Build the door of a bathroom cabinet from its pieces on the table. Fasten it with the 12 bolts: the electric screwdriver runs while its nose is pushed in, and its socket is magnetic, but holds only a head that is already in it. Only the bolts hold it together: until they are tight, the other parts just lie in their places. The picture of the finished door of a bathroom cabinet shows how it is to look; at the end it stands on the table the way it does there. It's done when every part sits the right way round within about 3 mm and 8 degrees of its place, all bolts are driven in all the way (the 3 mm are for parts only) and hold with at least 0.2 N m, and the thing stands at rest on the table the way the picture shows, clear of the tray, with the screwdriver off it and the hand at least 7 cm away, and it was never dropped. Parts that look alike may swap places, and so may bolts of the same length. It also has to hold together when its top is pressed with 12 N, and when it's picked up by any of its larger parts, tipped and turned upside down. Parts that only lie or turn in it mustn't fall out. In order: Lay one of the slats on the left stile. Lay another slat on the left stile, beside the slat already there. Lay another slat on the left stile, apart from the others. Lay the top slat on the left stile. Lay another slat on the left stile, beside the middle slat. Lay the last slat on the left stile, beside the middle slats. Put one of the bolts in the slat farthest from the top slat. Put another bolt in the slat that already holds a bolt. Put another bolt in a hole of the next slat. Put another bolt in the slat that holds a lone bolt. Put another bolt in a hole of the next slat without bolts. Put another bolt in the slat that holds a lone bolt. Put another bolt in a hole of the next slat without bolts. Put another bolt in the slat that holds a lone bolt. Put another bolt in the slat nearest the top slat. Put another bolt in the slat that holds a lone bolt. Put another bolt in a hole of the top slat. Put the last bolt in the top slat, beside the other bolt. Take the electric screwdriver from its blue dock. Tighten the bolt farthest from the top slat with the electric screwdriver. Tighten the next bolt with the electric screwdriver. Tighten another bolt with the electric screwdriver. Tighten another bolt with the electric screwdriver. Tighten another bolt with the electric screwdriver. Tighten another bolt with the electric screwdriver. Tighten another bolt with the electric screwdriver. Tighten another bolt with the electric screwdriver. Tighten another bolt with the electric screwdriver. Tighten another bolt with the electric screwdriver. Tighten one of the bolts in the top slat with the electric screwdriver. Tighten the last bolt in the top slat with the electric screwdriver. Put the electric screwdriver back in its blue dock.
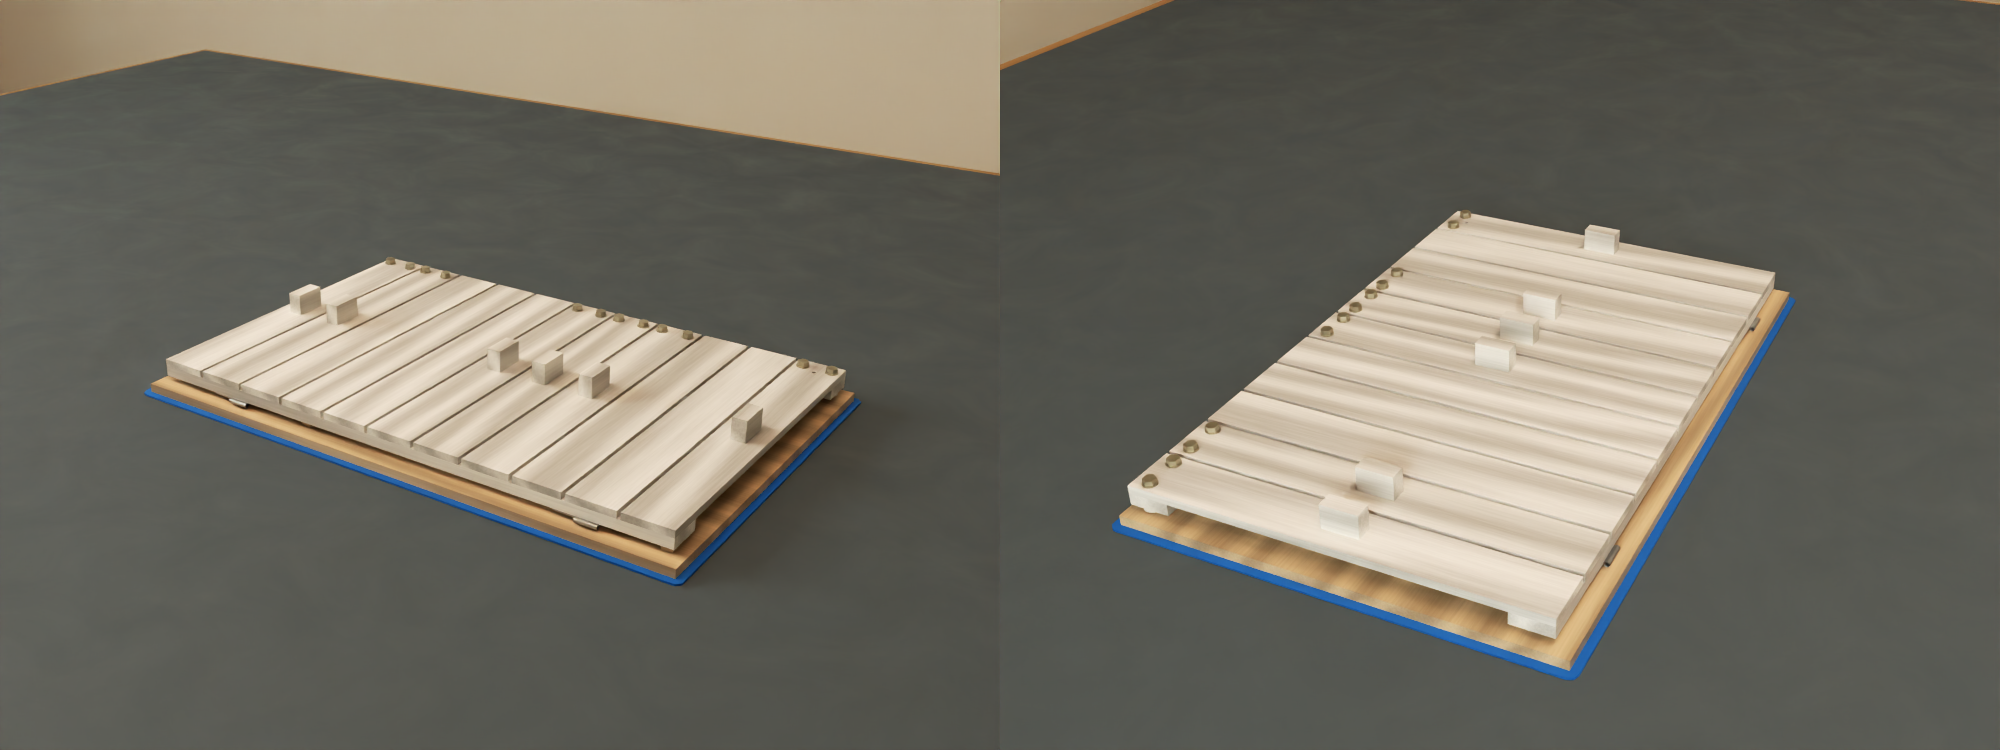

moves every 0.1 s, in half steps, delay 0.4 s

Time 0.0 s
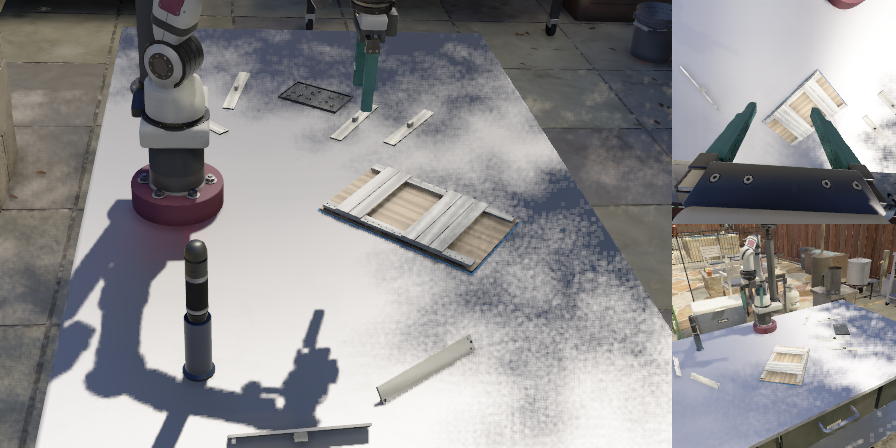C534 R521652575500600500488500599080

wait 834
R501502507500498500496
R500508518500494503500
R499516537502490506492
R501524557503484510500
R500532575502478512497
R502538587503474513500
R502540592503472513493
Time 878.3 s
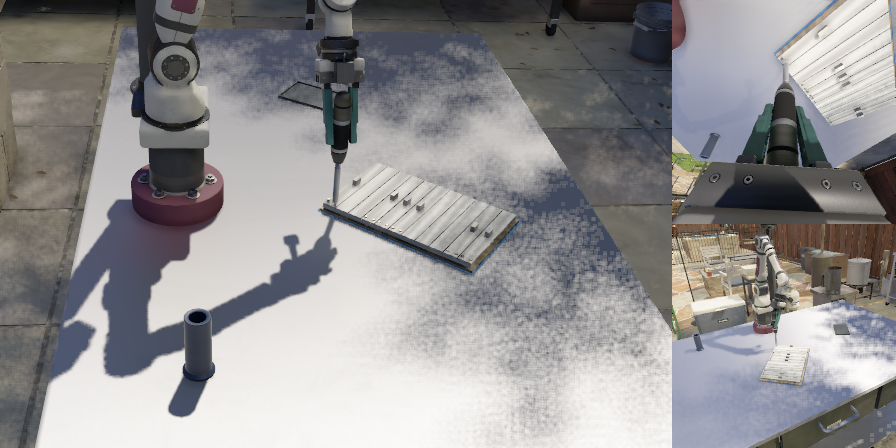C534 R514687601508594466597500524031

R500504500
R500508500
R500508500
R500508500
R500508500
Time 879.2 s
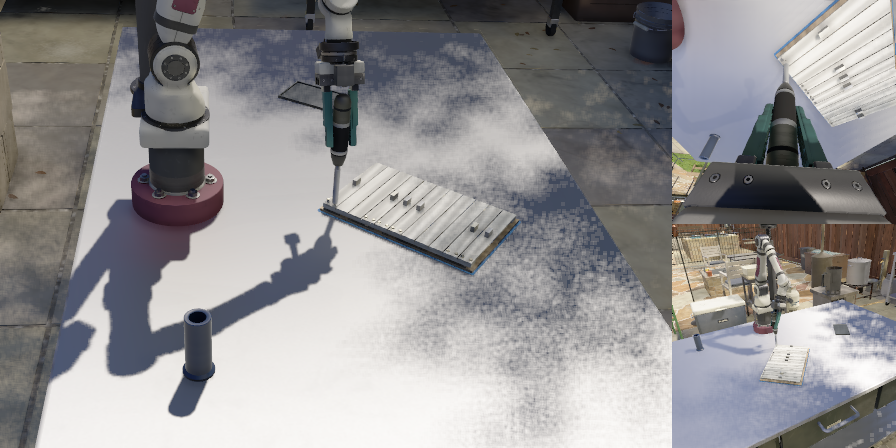C534 R514689601508594466597500524031

R500506500
hold
hold
hold
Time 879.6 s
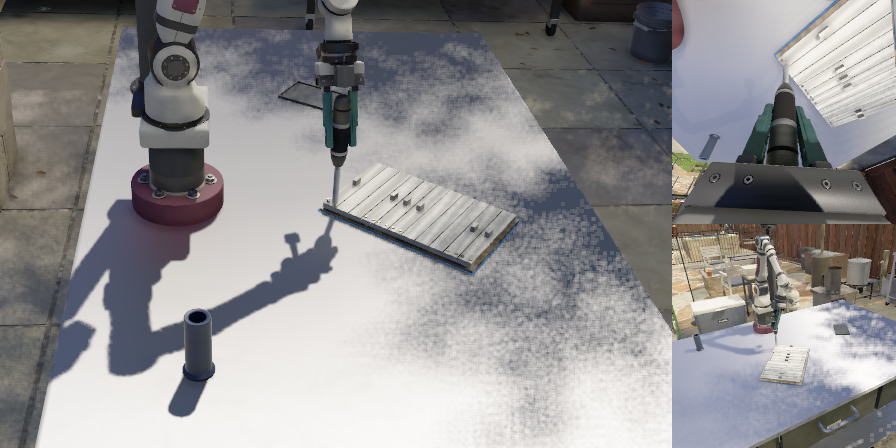C534 R514689601508594466597500524031

hold
R500506500
hold
hold
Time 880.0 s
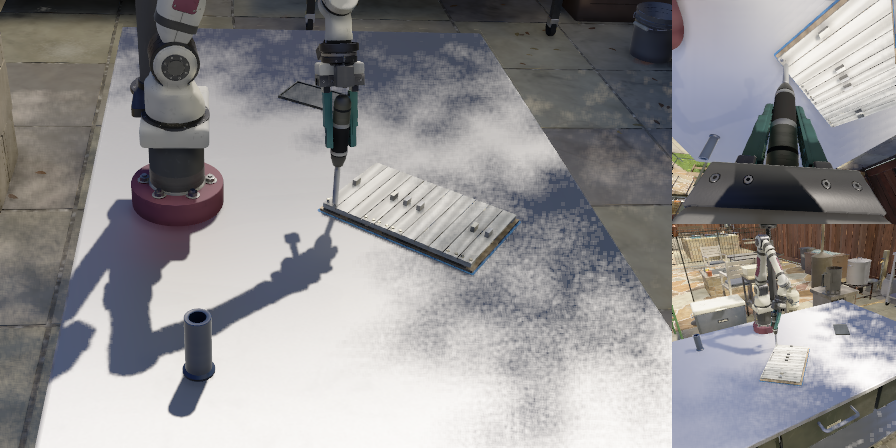C534 R514689601508594466597500524031

hold
R502506499
hold
R500506500
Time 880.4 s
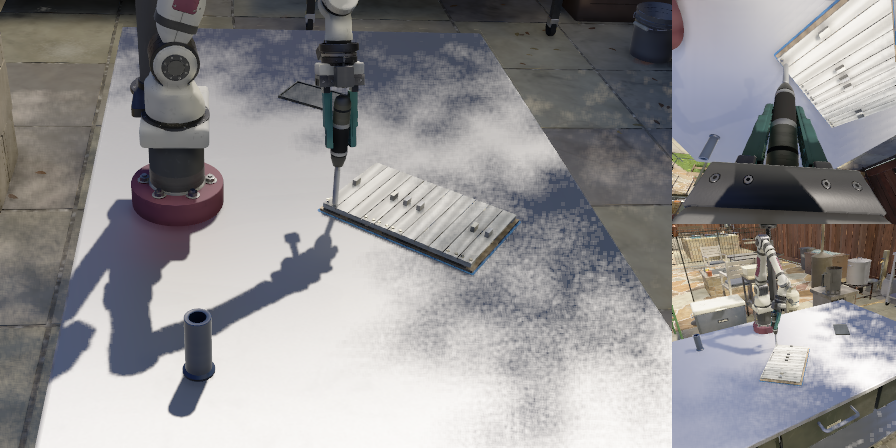C534 R514689601508594466597500524031

hold
hold
hold
hold
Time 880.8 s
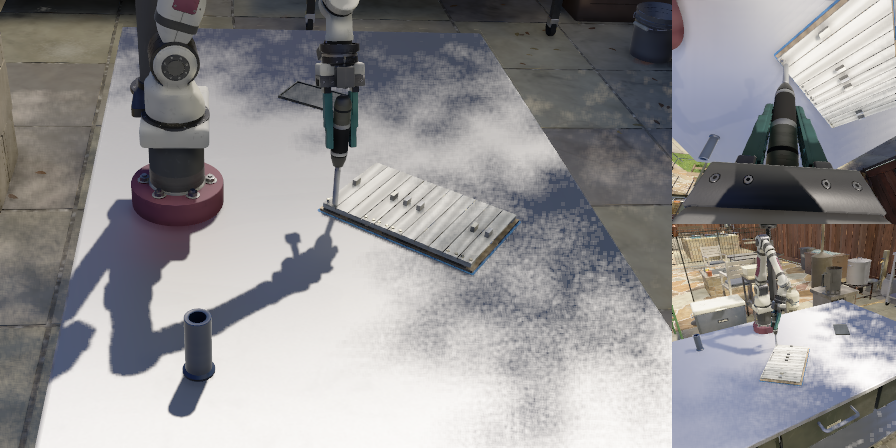C534 R515689601508594466597501524031

hold
hold
hold
R500506500
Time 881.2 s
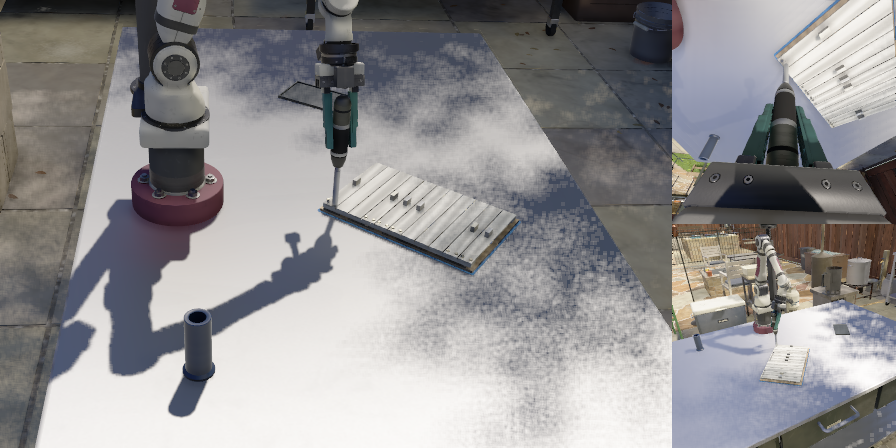C534 R514689601508594466597501524031

hold
hold
hold
hold
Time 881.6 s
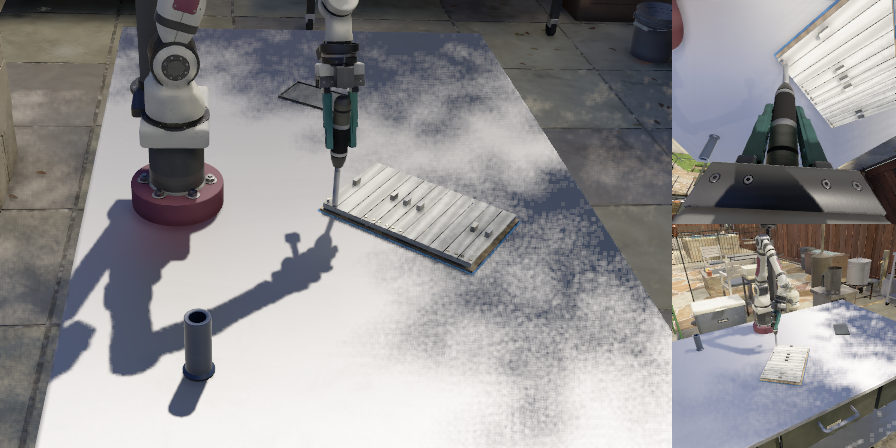C534 R514689601508594466597500524031

R500506500
hold
hold
hold
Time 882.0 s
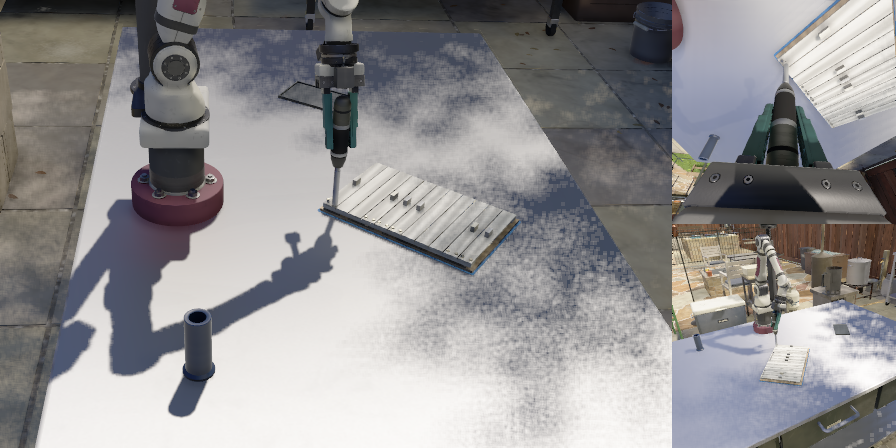C534 R514690601508594466597500524031

hold
hold
hold
hold
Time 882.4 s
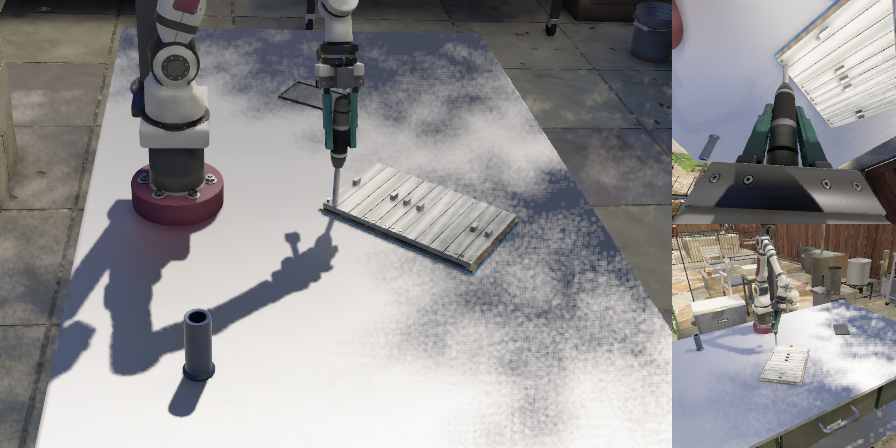C534 R514690601508594466597500524031

hold
hold
hold
hold
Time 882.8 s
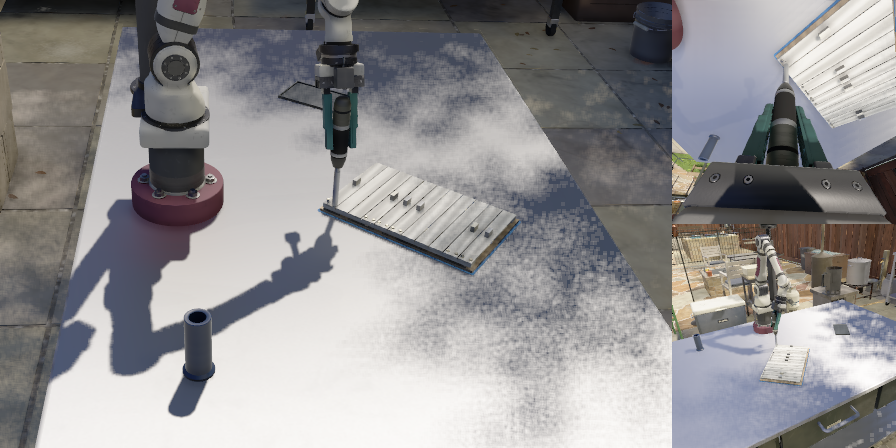C534 R514690601509594466597500525031

hold
hold
hold
hold
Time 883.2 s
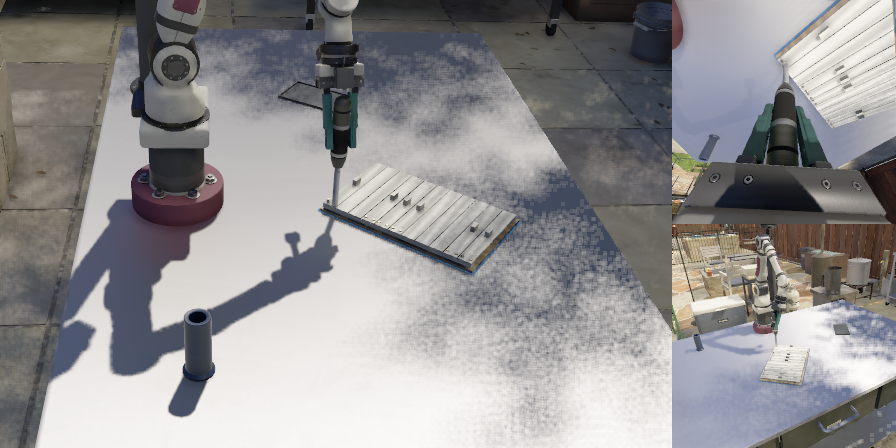C534 R514690601508594466597500524031

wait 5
R500500500
R500492500
R500484500
R497476500
R491476505
R486488512
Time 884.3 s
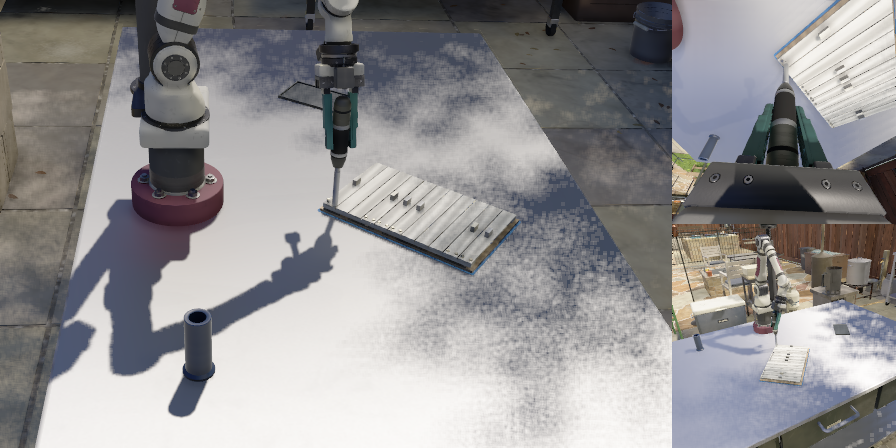C534 R514689601508594466597500524031

R486498512
R489506509
R494508505
R497508503
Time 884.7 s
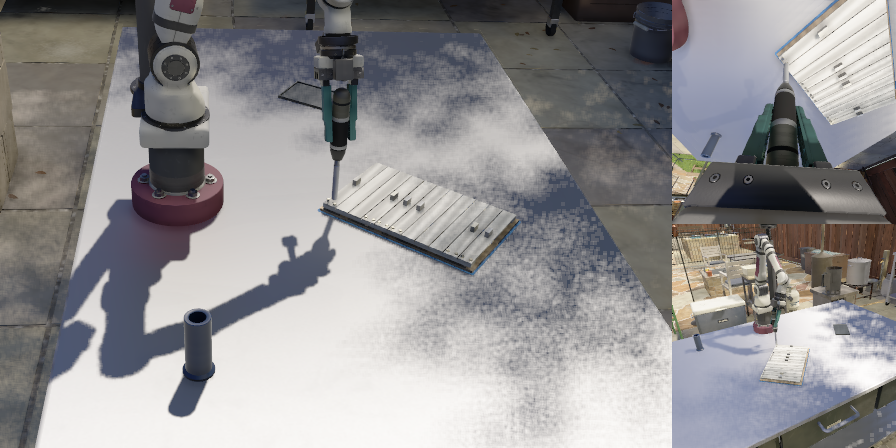C534 R513685602509594466597500524031

hold
R500502500
hold
hold
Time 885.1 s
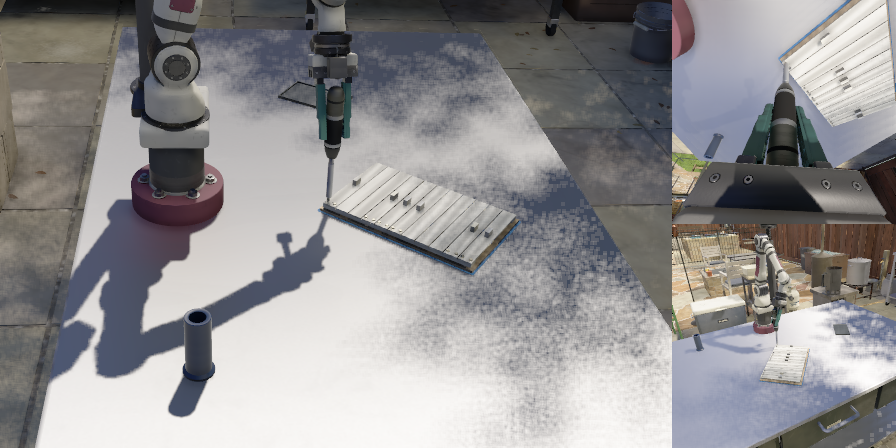C534 R511687603508594466597500524031

hold
hold
hold
hold
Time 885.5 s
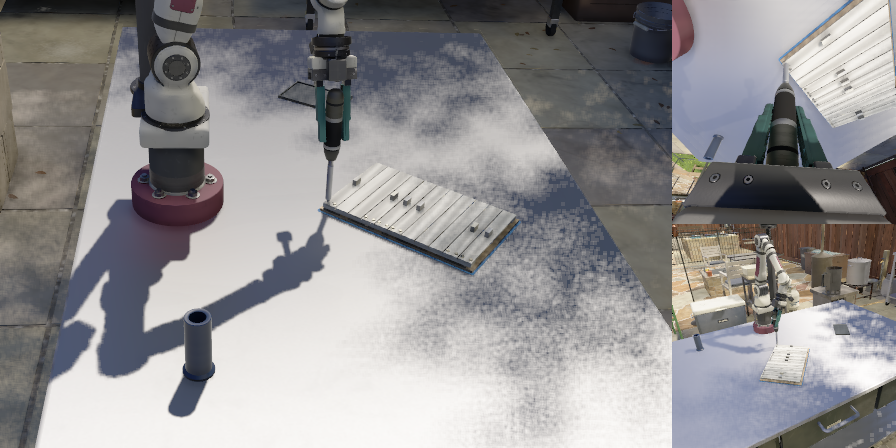C534 R511687603508594466597500524031

hold
R500502500
R500506500
R500508500
R500508500
R500510500
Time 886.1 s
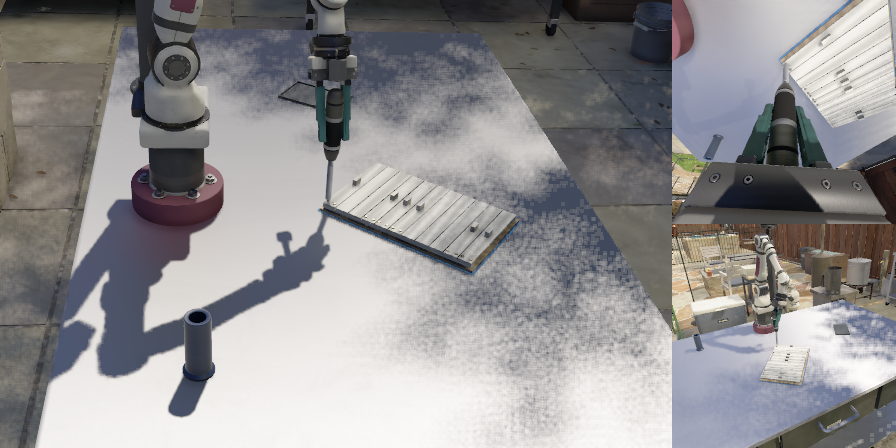C534 R511688603509594466597500524031

hold
R500506500
R500506500
hold
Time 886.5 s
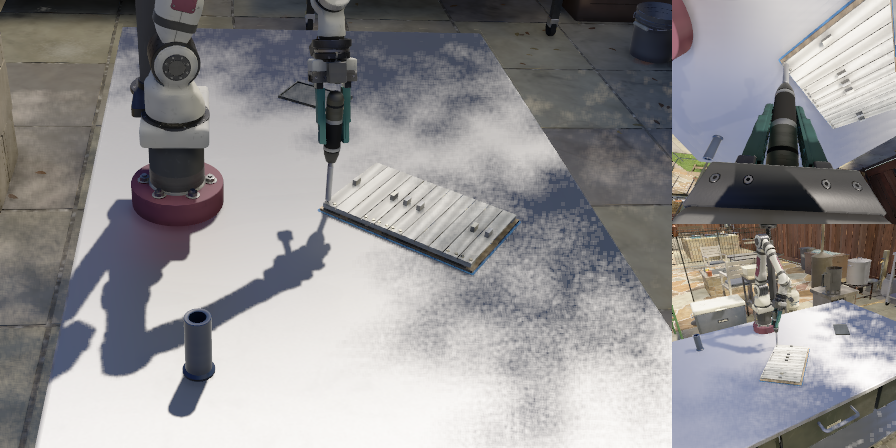C534 R511689603508594466597501524031

hold
hold
hold
R500506500
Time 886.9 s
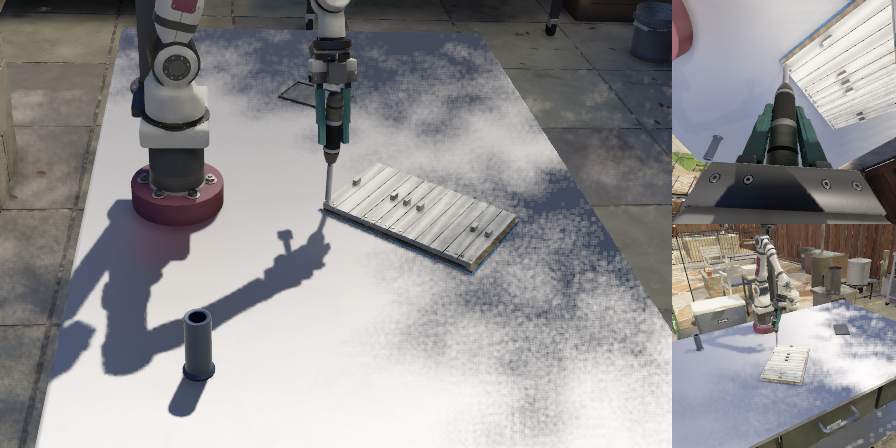C534 R511689603508593465597501524031

hold
hold
R500506500
hold
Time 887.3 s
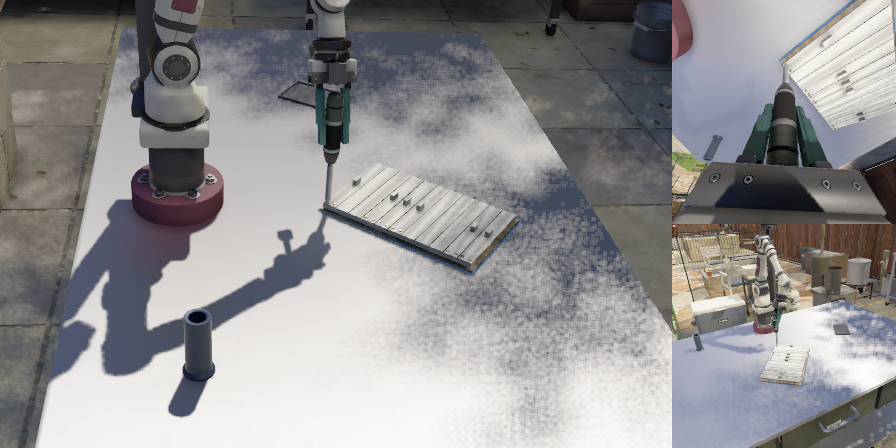C534 R511689603508593465597501524031

hold
hold
R502506499
hold
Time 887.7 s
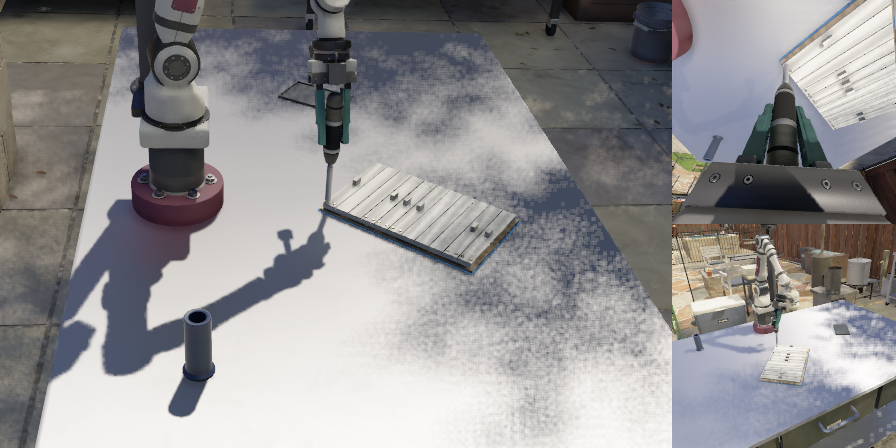C534 R511689603508593465597501524031

R500506500
R500506500
hold
hold
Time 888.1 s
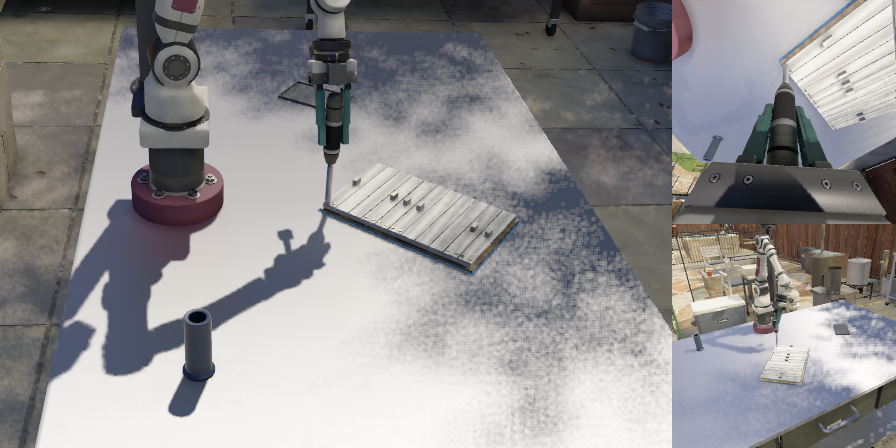C534 R511689603508594466597501524031

hold
hold
R500506500
hold
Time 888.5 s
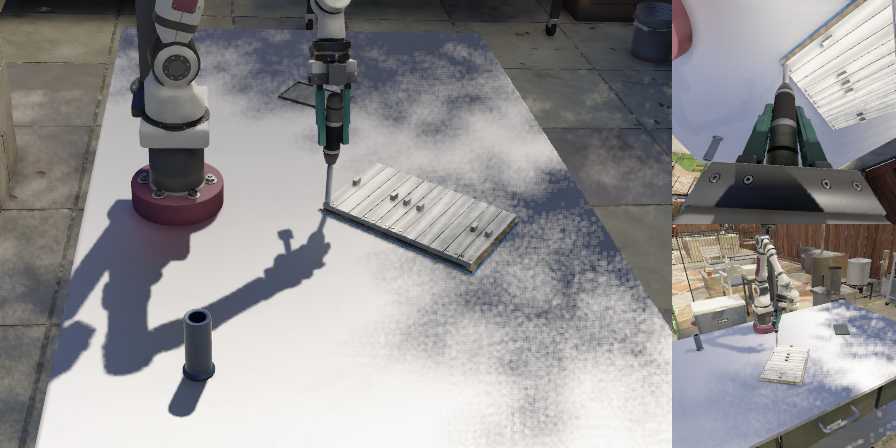C534 R511689603508594465597501524031

hold
hold
R502506499
hold
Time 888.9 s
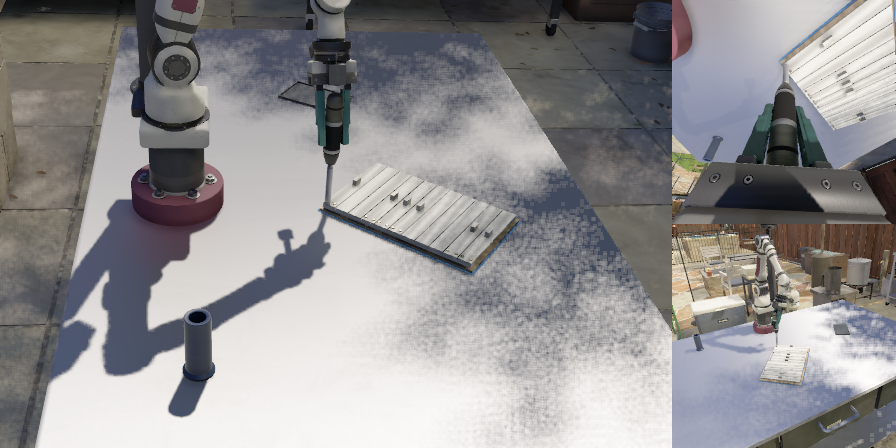C534 R511689603508593465597501524031

R500506500
hold
hold
hold
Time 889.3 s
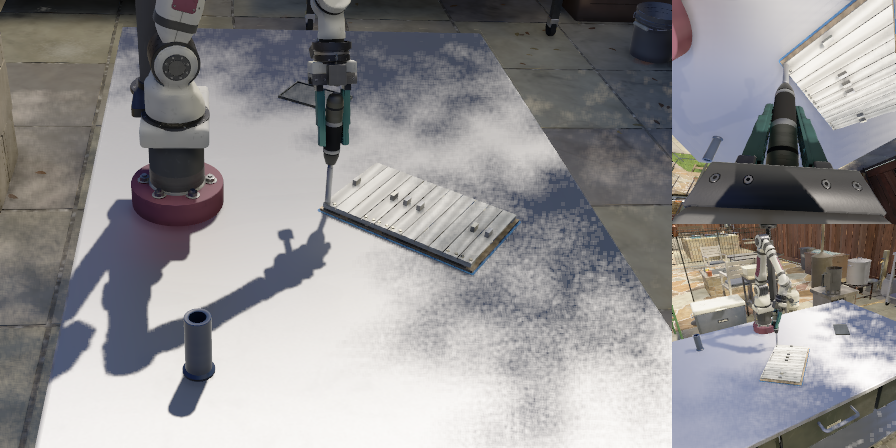C534 R511690603508594466597501524031

hold
hold
hold
hold
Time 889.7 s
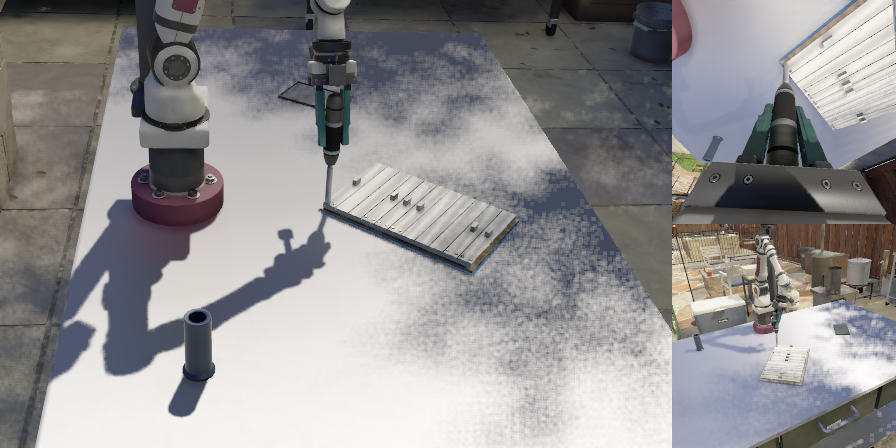C534 R511690603508593465597501524031

hold
hold
hold
hold
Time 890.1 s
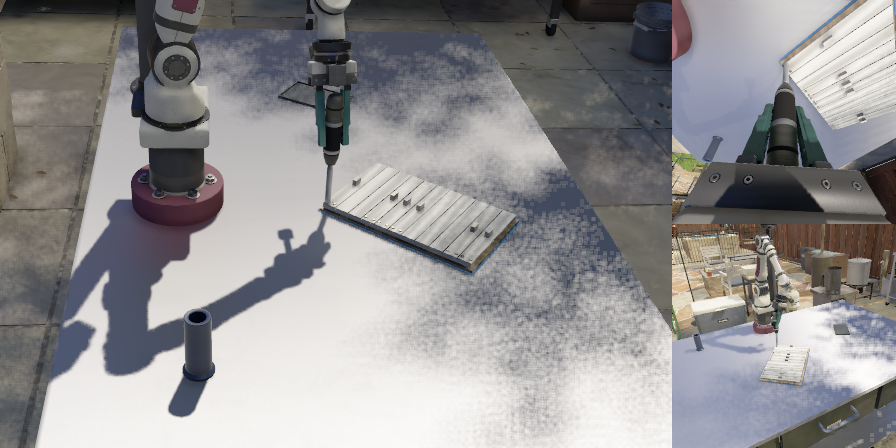C534 R511690603508594465597501524031

hold
hold
hold
hold
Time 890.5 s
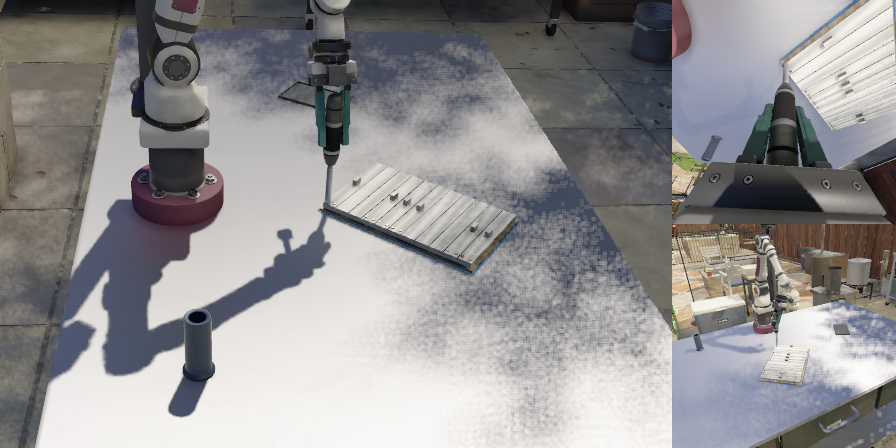C534 R511690603508594465597501525031

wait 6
R500502500
R500494500
R500482500
R500468500
R497450497
R492436484501502502500
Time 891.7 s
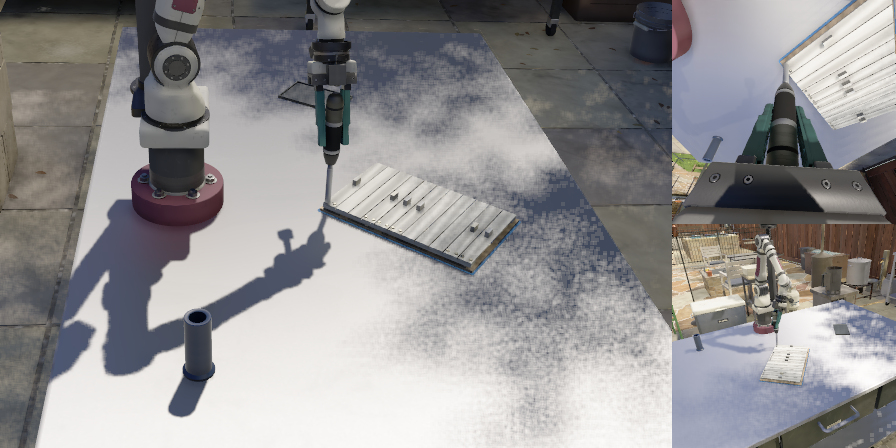C534 R511689603508594466597500524031

R483428464503504503500
R472442438504506505500
R464462416504510505500
R459476407504514505500
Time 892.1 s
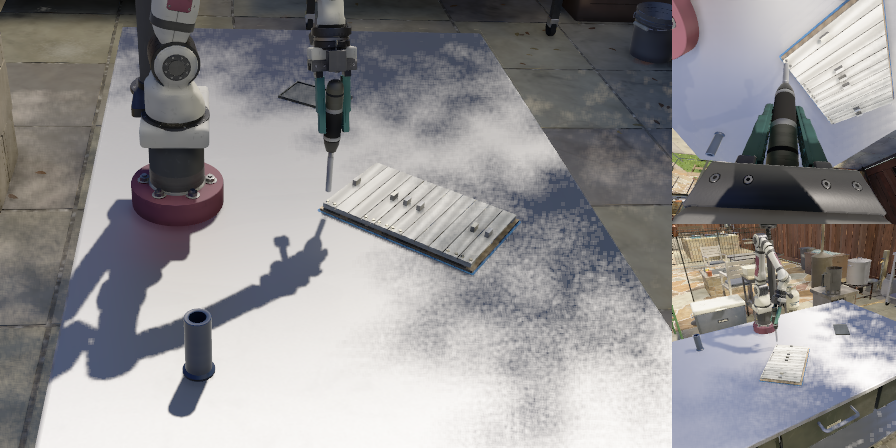C534 R510679602508594467597500524031

R457482405503514503500
R459482404503514503500
R461482403501516502500
R461482403501516502500
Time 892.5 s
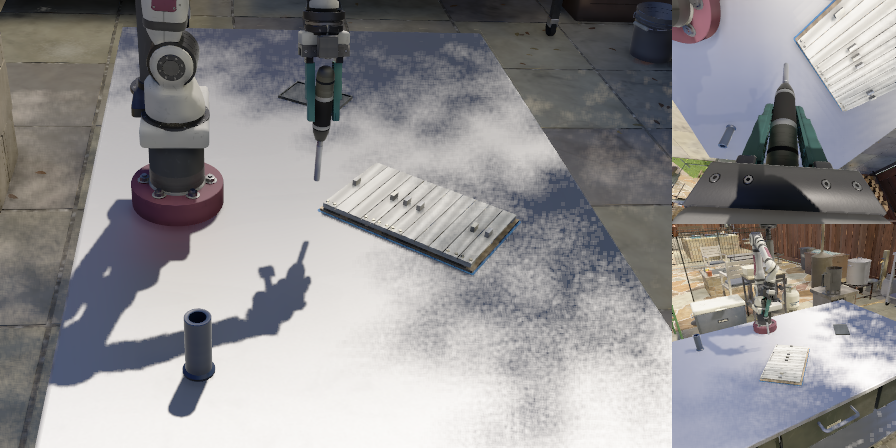C534 R502670584503596472599502517031

R459482401500514500500
R458482402500512500500
R458484402498508501500
R459484401498506501500
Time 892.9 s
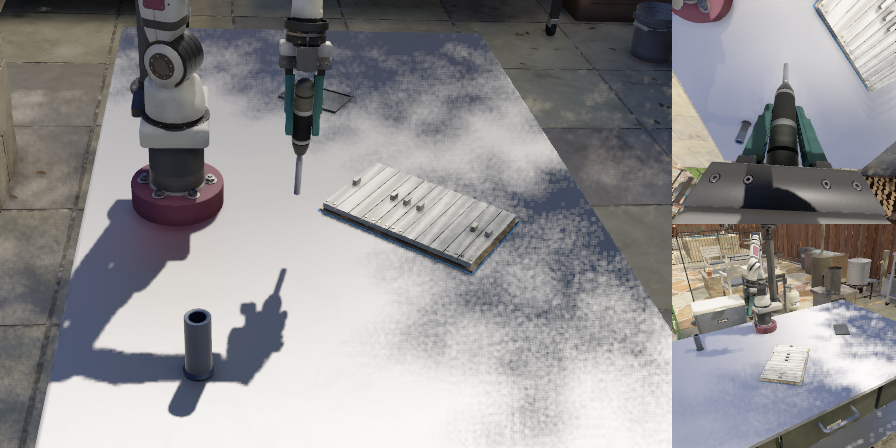C534 R495667566500597476600501507031

R461482403497504500500
R461480403
R461482403494498499500
R459482401493494501500
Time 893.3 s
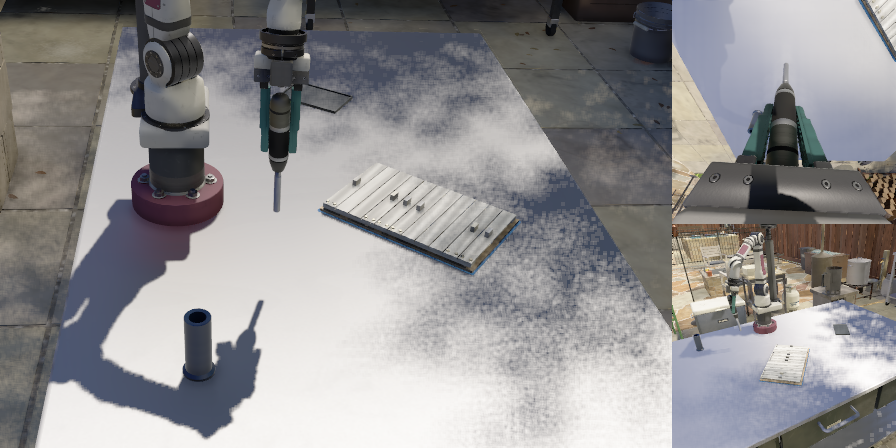C534 R486664546500598478600500501031

R459482401492492499500
R459482401492490499500
R461482400490488501500
R461482400488486502500
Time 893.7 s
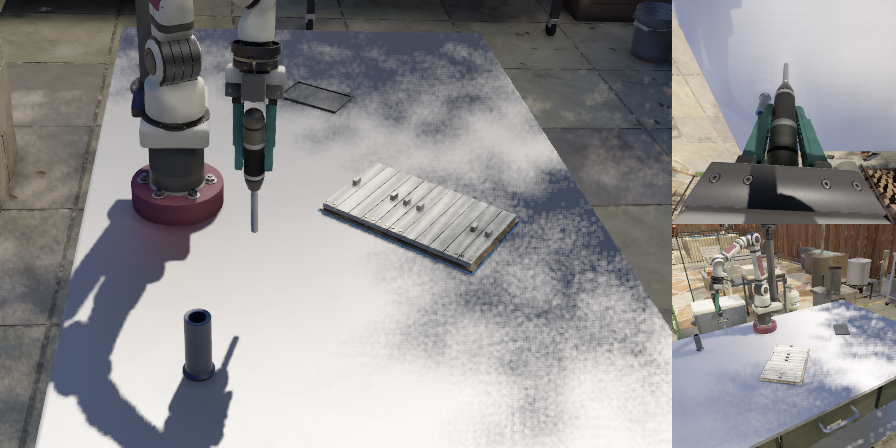C534 R478660525501597477600499503031

R461488403486484502500
R465506417486484502500
R473526436488488502500
R485542463
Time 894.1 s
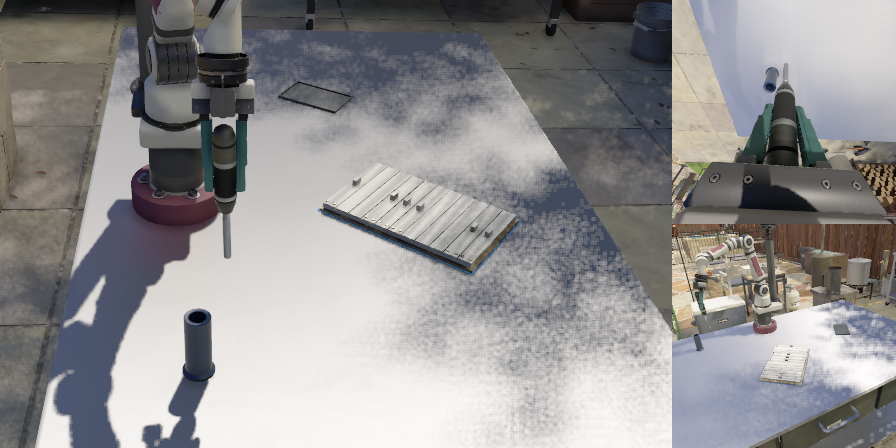C534 R470657504505596472599499512031

R494548487
R500542497
R501534502500498500500
R501530502
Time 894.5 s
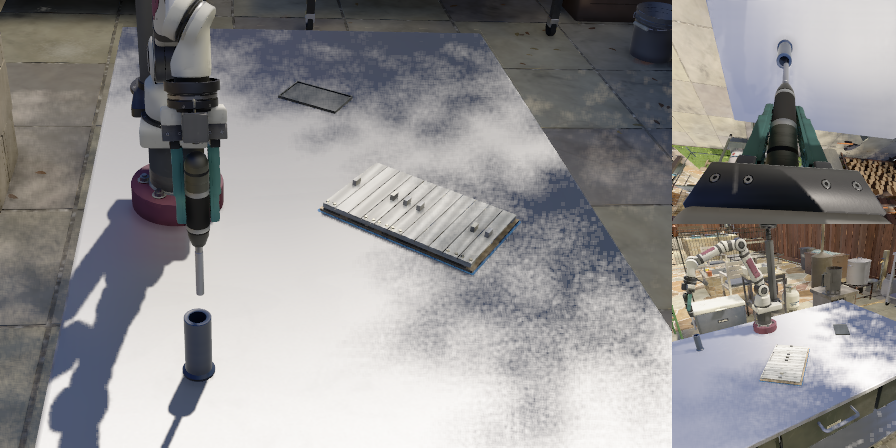C534 R465662491507594466598500520031

R498530501
R498538501
R500548500
R500554500
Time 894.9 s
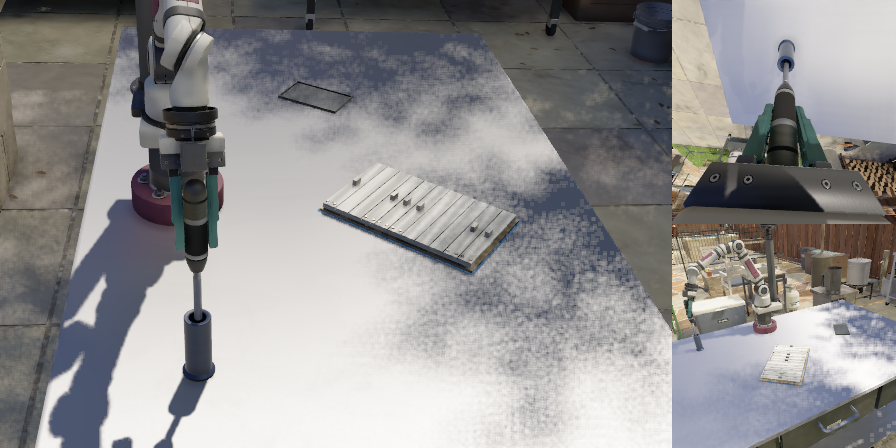C534 R465670490507594466598500521031

R501554502
R500544503
R498532501
R498516501
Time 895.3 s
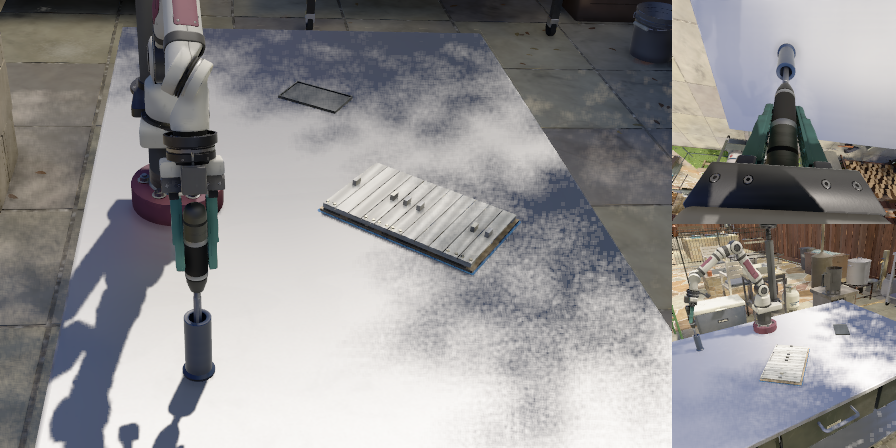C534 R465680490507594466598500521031

hold
hold
R500498500
hold
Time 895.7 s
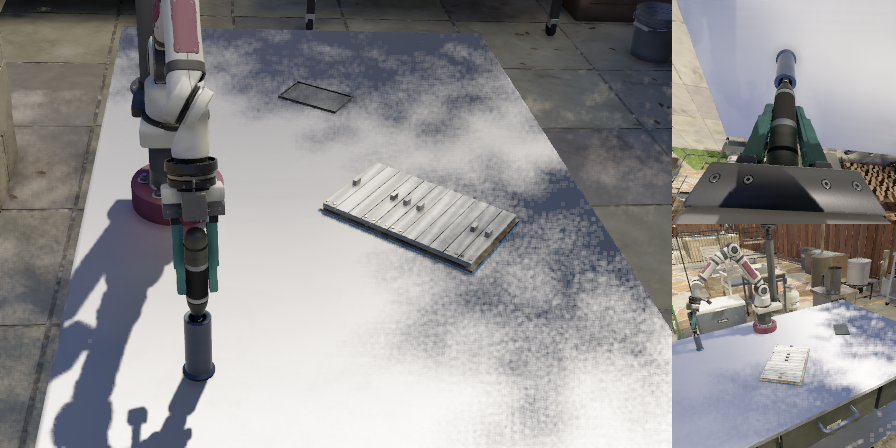C534 R465688491507594466598500521031

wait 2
R500502500
R500508500
R500512500
R500510500
R500510500
R500510500
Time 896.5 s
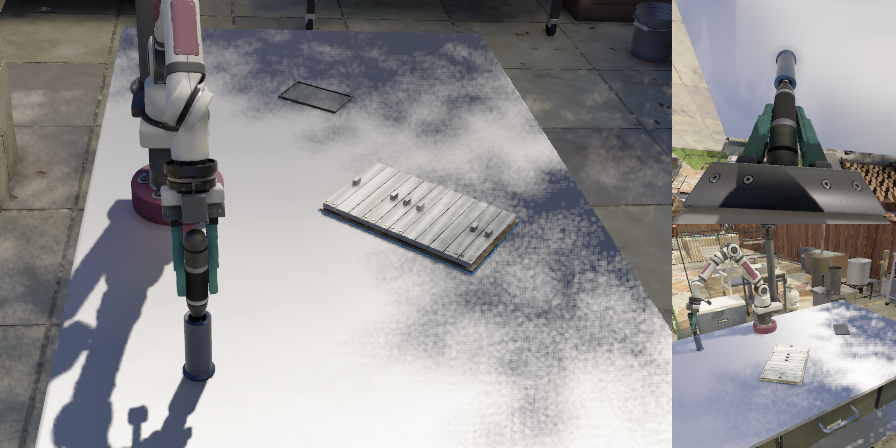C534 R465689490507594466598500521031

R500506500
R500504500
hold
hold
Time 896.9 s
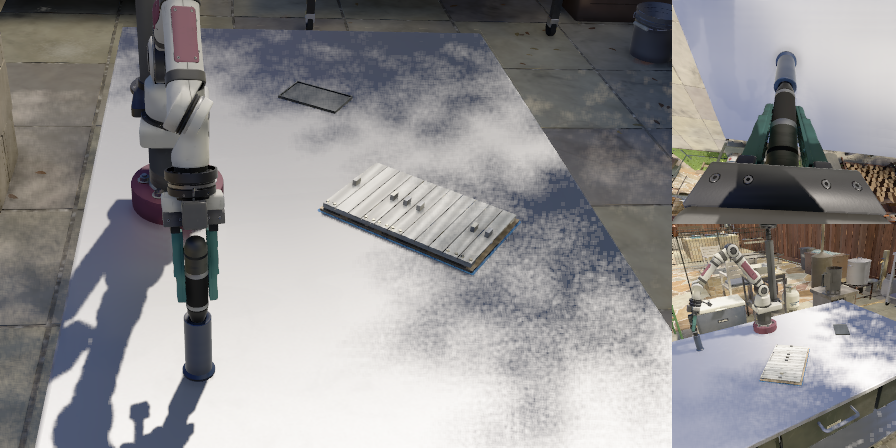C534 R465691490507594466598500521031

hold
hold
hold
hold
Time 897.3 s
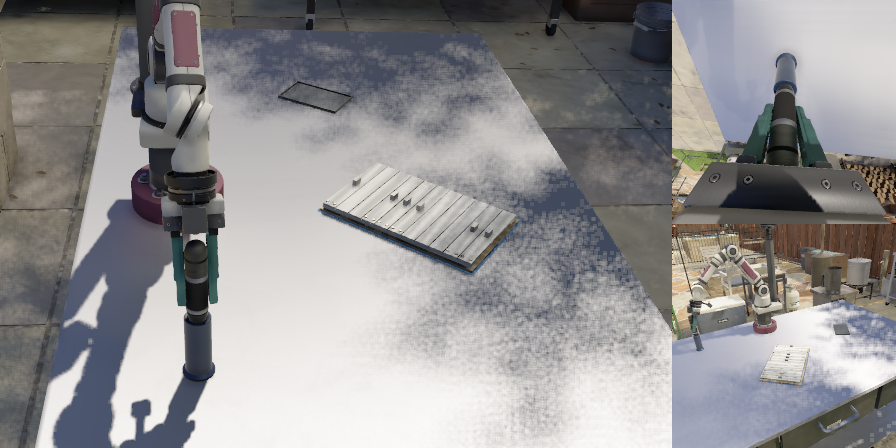C534 R465692491507594466598500521031

hold
R502500499500500500523
hold
hold
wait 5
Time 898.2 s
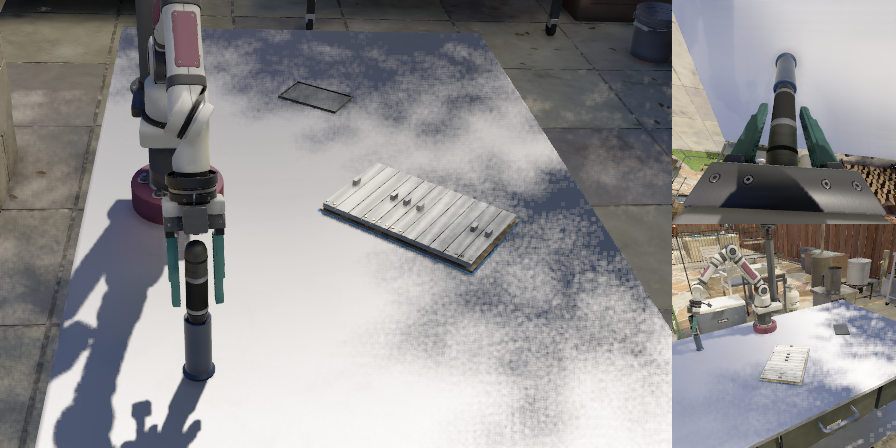C534 R465692490507594466598500521054

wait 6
R498496507
R496490517
R493482529
R492474540
R492468546
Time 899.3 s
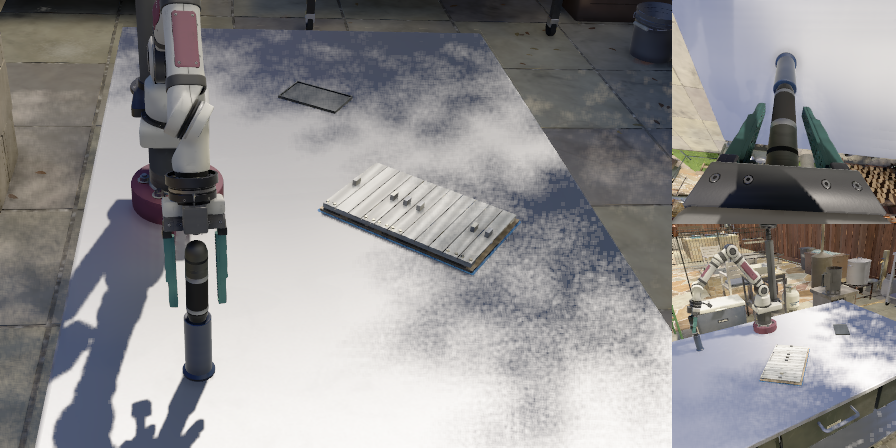C534 R465692491507594466598500521054

R491462552
R489454556
R487446560
R486448558
